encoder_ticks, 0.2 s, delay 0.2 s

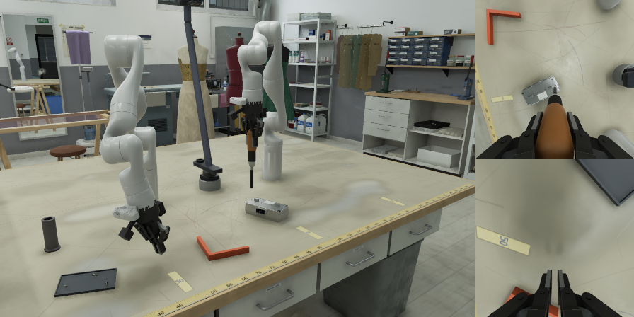R joints -28 40 1 101 -20 47 -27, 482 -471 63, 3 26 -96, -94 -32 -11, 8. L joints 59 18 10 89 -3 74 -131, 323 -7 287, 0 1 -100, -99 14 0, 36. Camera 1424 -866 599, -78 56 -27, 58 81 0
1730,2509,2055,3196,1818,2578,1743,8,2721,2248,2158,3066,2018,2884,553,36

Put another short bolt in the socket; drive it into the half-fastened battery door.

1756,2511,2194,3180,1783,2577,1501,9,2721,2247,2158,3065,2018,2886,553,20
